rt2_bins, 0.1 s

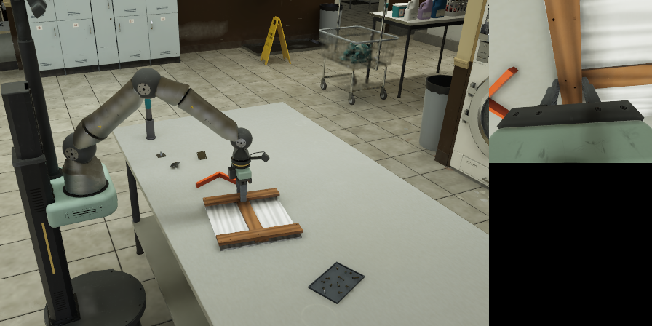R 550 -288 34, 1 0 -100, -16 -99 0, 43. Base. Camera -47 -1650 919, 36 81 -45, 91 -41 0

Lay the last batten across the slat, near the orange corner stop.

0 128 128 127 128 128 128 178 128 128 128
